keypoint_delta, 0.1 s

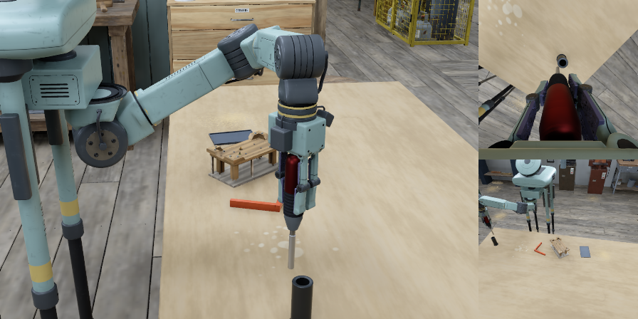R 94 486 931, 0 100 -1, 68 -1 -73, 35. Base. Camera 760, 0 41 91, 100 0 0

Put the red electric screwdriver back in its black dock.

R503498480525500477475500527 B500500500
